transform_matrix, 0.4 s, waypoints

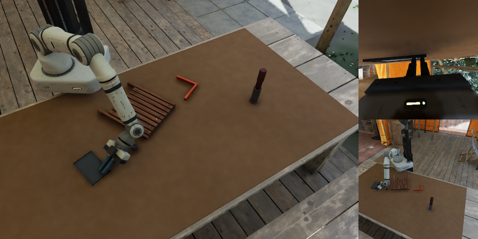R 574 317 778, 64 -58 -50, 67 74 0, 10. Base. Camera 1133 662 1849, -62 -2 -78, -4 100 1
matrix: -0.373 0.671 0.641 0.574 0.340 0.742 -0.578 0.317 -0.863 0.002 -0.505 0.778; gripper: 0.010
base: 0.000 0.000 0.000

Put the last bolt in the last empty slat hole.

matrix: -0.373 0.671 0.641 0.574 0.341 0.742 -0.578 0.317 -0.863 0.002 -0.506 0.777; gripper: 0.000
